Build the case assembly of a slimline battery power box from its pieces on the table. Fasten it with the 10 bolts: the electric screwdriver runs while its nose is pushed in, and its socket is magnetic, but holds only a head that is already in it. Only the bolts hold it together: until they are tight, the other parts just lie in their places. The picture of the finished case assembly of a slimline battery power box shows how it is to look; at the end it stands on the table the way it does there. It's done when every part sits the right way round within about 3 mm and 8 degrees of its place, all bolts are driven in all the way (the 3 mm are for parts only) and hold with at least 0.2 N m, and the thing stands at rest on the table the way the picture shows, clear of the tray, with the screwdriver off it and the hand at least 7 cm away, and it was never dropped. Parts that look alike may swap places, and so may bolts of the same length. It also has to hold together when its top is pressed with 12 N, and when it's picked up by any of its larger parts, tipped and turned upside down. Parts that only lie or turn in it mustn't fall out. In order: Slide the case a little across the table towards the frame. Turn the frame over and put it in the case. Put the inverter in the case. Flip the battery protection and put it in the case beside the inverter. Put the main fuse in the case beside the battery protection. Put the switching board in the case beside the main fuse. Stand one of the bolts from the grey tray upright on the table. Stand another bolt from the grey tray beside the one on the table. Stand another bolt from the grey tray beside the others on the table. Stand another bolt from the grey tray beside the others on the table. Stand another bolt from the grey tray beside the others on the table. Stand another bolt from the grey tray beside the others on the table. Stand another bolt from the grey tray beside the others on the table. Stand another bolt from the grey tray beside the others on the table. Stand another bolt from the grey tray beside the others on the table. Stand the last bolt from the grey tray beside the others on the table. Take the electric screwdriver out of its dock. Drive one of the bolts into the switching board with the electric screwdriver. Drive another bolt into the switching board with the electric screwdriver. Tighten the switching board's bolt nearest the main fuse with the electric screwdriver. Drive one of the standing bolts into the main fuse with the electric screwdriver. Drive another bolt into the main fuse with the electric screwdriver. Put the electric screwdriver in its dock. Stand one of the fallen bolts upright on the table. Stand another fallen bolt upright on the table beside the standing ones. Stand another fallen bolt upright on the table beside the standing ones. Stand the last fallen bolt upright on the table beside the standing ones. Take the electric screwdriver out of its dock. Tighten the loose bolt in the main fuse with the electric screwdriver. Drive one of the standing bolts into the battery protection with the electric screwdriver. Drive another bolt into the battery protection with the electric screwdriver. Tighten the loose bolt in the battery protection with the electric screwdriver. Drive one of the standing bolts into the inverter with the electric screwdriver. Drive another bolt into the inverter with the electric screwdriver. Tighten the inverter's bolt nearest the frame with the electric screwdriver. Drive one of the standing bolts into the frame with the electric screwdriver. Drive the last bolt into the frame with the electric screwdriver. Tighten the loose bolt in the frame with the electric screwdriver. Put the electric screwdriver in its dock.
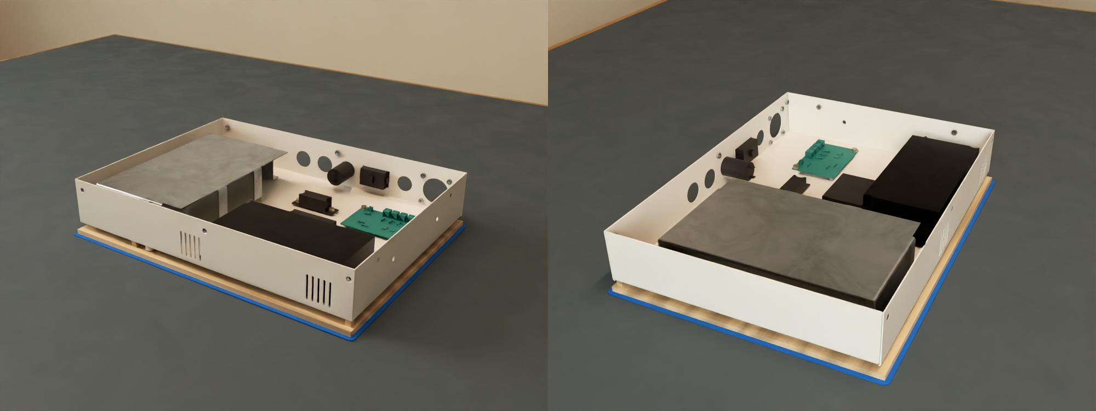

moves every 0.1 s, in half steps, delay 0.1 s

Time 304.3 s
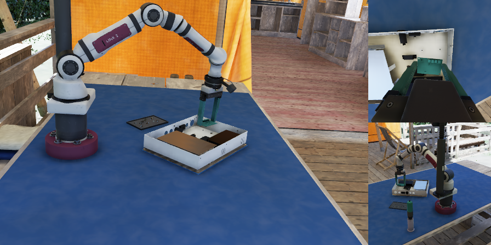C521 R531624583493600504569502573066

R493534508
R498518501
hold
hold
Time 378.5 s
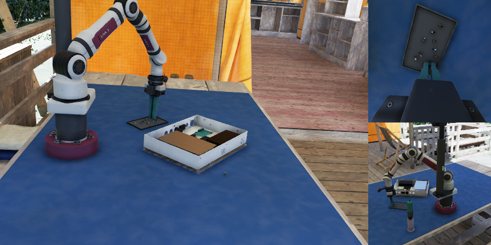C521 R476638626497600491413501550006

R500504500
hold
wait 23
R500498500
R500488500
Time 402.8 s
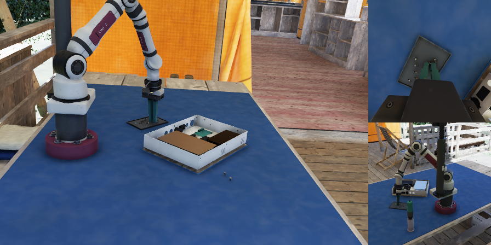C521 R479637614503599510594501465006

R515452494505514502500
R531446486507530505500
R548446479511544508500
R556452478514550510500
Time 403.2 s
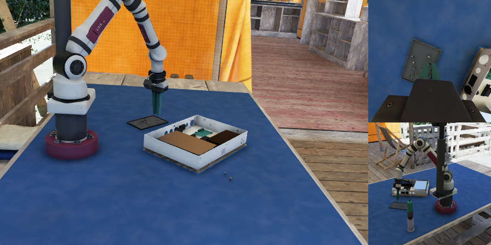C521 R484626612502599515586505449006

R555460476514552510500
R554468474514552510500
R555476471514552510500
R553482468514552510500
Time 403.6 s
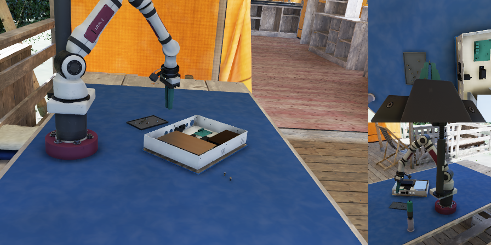C521 R496618606502597526559520422006

R551486464516552510500
R550486462516552510500
R551488460515550512500
R550490458516550514500
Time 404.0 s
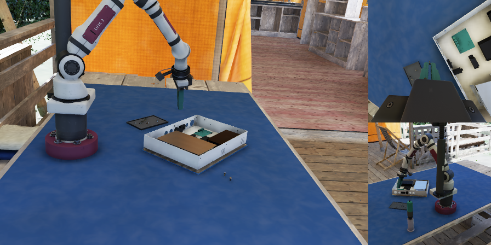C521 R506615598506593536523534409006

R549492456516552514500
R549492456518550513500
R548494454518550513500
R547494451519550515500
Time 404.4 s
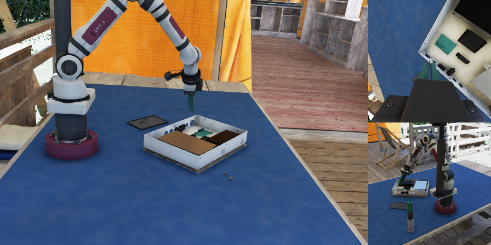C521 R517613589511588546483547413006

R545496447519548515500
R541498445519548515500
R540496443521550514500
R540496443522548516500
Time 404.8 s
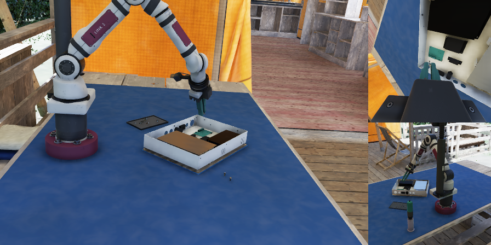C521 R526612578519583553447554434006

R541498440523546517500
R540500438524546517500
R538500435524548515500
R536502431524546517500
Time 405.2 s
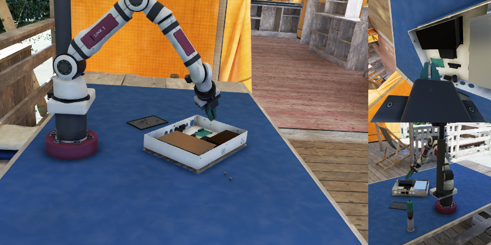C521 R535612565529575559422554469006

R533502429526546516500
R530504428526546516500
R530506428529544516500
R526508425531544516500
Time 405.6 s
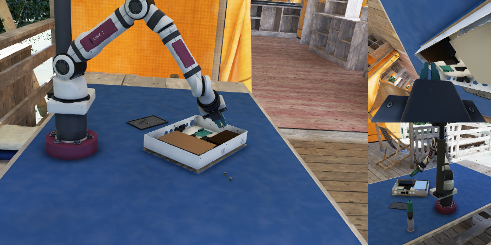C521 R542612549540568562411546508006

R523510423531544516500
R520512422531542516500
R520514422532540515500
R516518417534540514500
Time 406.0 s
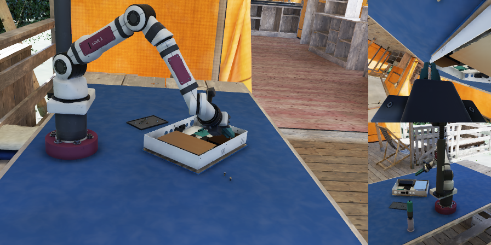C521 R547614533552558562415527546006

R509522414534540514500
R507526413535540515500
R507532413537540515500
R506544416538538512500
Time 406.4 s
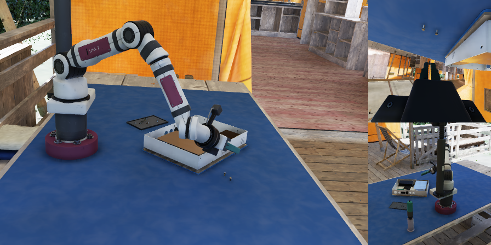C521 R550619514564548560432501573006

R504556421534534509500
R502560443524524508500
R500558466513514504500
R499544485505508502500
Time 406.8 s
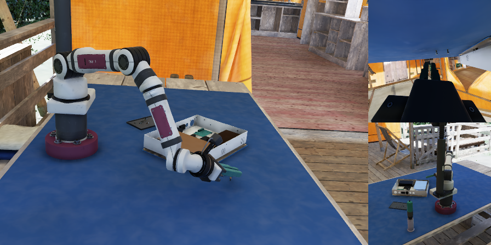C521 R550632498574539555449478583006

R498526496
R500512500
R501504502
hold
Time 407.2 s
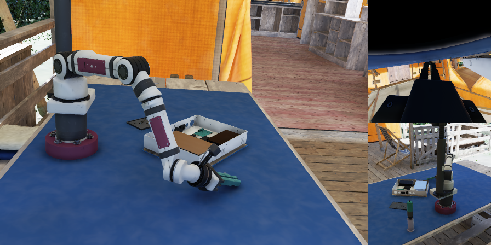C521 R550635498575539554451478584006

hold
hold
hold
hold
hold
hold
hold
hold
hold
R501504502497500499500
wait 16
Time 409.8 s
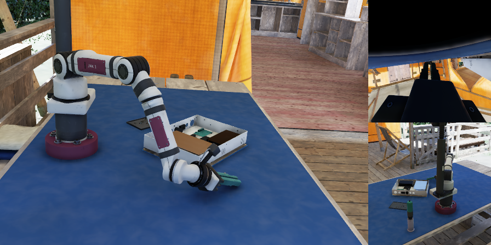C521 R550635498575539553451479584006

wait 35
R499504503500498500514
R499504503500498500505
R501502502498500501500
R497500499498500501496
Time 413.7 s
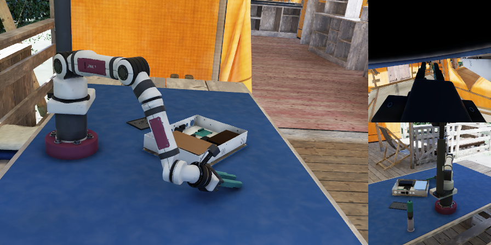C521 R550635498575538554450479584020

R493498495500500500497
R486494491500500500500
R485492492
R479482502498498501500
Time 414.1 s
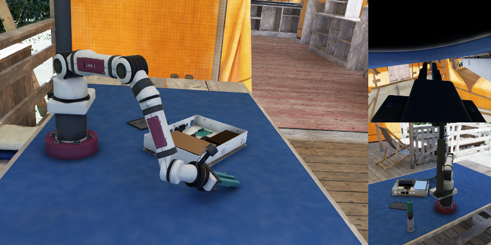C521 R548635497575539554451479584011

R473470517497496504500
R471458544495490507500
R475452574492484511500
R477456591489480513500
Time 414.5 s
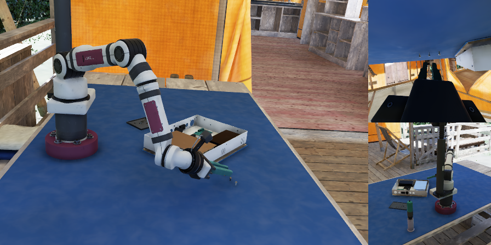C521 R543627503571543555448480583011

R478466597487478514500
R478474600486476516500
R475478603484474517500
R472482602483474515500
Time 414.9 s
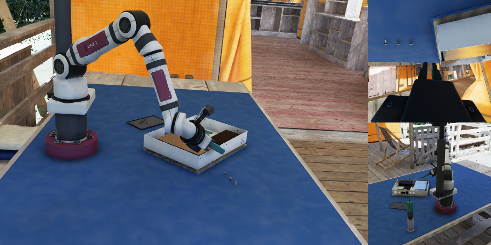C521 R538620524557557559438483576011

R470484602482472514500
R468486603481472515500
R465490602479472516500
R462494601478472514500
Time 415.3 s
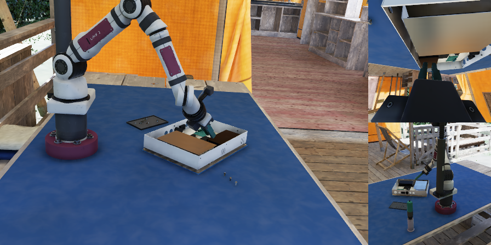C521 R531617546539571559426486566011

R459498598477470512500
R455498596477470512500
R452498593476470510500
R447498593475470508500
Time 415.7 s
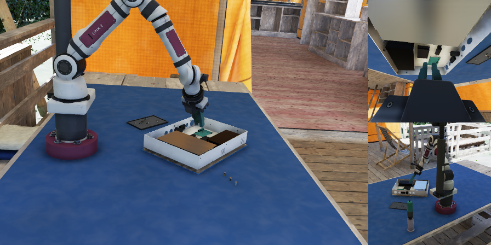C521 R521617566520584550415490551011

R442500591475470508500
R437504587474470507500
R433506584471470506500
R432508581471470506500
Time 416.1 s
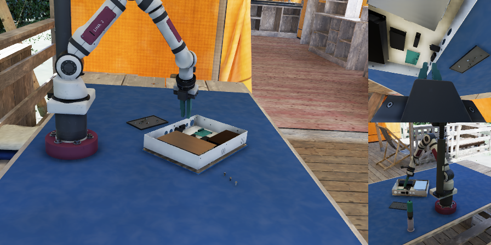C521 R508618585506594534406494533011

R432510578472470503500
R431516575473468500500
R431522570473468500500
R435530570473470500500
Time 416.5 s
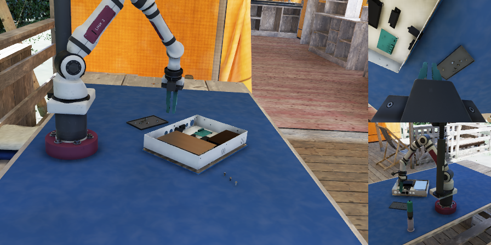C521 R494621601500599513401499511011

R439538570474472498500
R453544565478476498500
R472548555486482498500
R486544539493490499500
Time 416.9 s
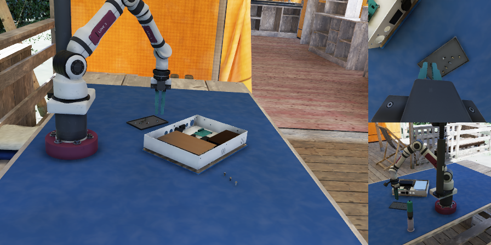C521 R483629615501600494400501492011

R495534521497496499500
R500520509
R502508504502498499500
R500502500
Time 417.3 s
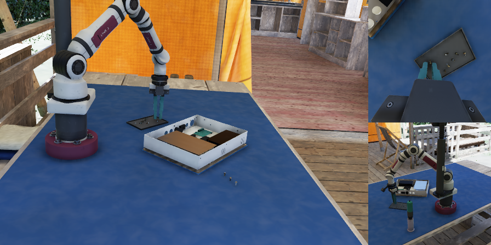C521 R482636619502600491401501489011

hold
hold
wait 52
R498506501500496500500
R497512499500492500500
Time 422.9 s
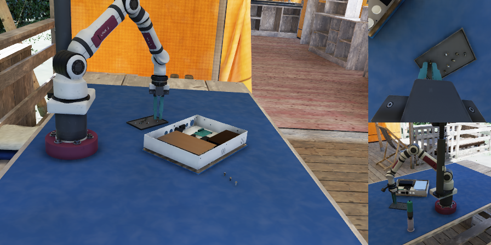C521 R482636619502600492401501488011

R497512499500492500500
R499510503
R501506502
hold
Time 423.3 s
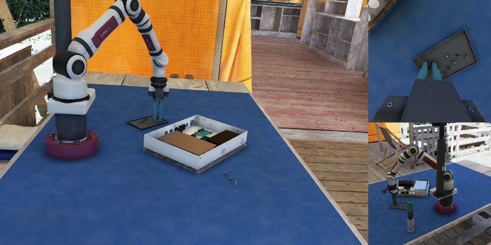C521 R482638619502600492401501484011

R500504500500500500497
hold
R500504500500500500497
hold
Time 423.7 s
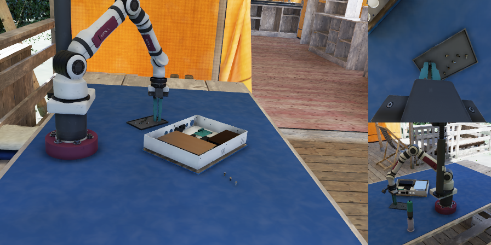C521 R481638619502600492401501484007

hold
hold
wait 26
R503500501
R503492501
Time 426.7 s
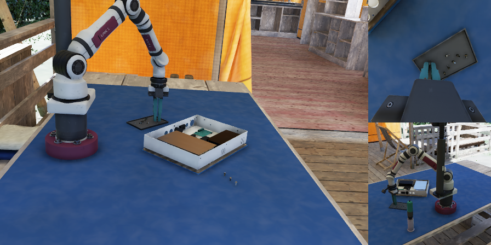C521 R481638619502600492401501484006

R501478493502502499500
R500462482504504500500
R510452468508508503500
R530446450515516503500
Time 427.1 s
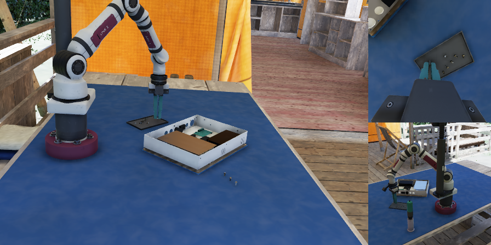C521 R482633617502600494401502485006

R550450440522522504500
R562458436526526502500
R570466434527528500500
R574474434527528500500
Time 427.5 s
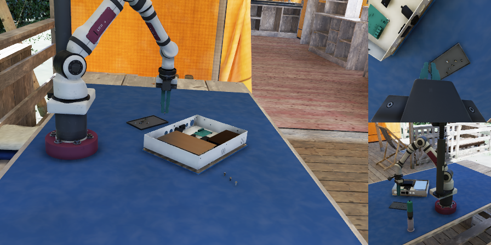C521 R491622605500599510400500501006

R576482433526528498500
R577488428527528495500
R575492423528526492500
R569492421528526492500
